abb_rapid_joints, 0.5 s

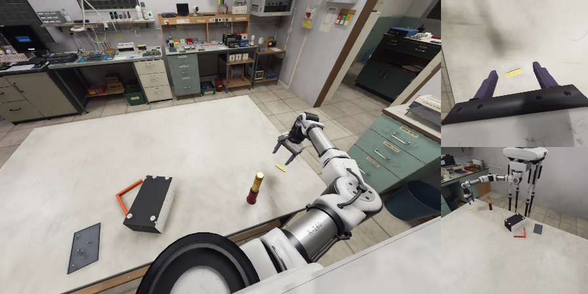R joints 85 85 -94 64 -80 89 -129, 626 -466 116, 1 23 -97, 96 28 7, 75. Torso joints 680. Base. Head -17 47. Camera 246 -24 712, 66 -20 -73, -29 -96 0
MoveAbsJ [85.4,85.2,-93.6,63.9,-80.0,89.4,-128.6], vmax, fine, tool0;
g_MoveTo 74.5;
Set_torso [679.9];
Set_base [0.0,0.0,0.0];
Set_head [-17.1,46.6];

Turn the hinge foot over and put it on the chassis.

MoveAbsJ [84.5,82.9,-100.1,64.0,-92.0,78.1,-132.4], vmax, fine, tool0;
Set_head [-17.0,46.6];
